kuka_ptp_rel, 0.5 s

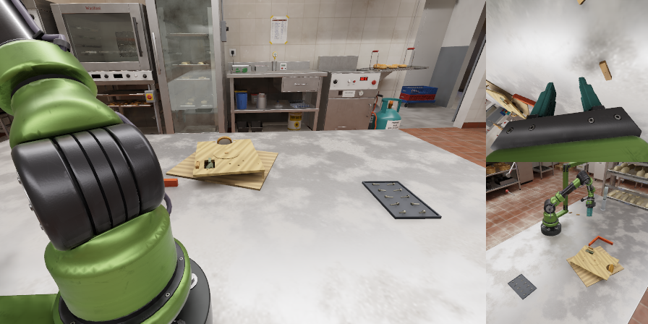R joints -45 47 47 101 -79 95 73, 142 347 46, 28 -38 -88, -15 89 -43, 46. Camera -174 -122 314, 90 -2 -43, -3 -100 -1

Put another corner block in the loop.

PTP_REL {A1 6.84, A2 0.44, A3 6.91, A4 2.22, A5 0.94, A6 -7.35, A7 -31.03}
